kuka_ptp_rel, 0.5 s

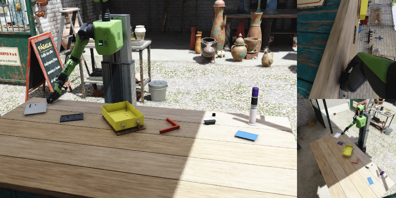R joints -30 36 112 -17 -33, 416 -337 779, 66 -51 -55, 63 78 2, 23, tips 15 20 124, 15 73 126, 6 43 74, -10 40 66. Torso joints 687. Base. Camera 2185 1025 1590, -88 -29 -37, -30 95 -3

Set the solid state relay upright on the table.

GRIP(8.6)
SET_thumb({thumb_x 0.1, thumb_y 7.0, thumb_z 0.0})
SET_index({index_x 0.3, index_y -9.5, index_z 0.1})
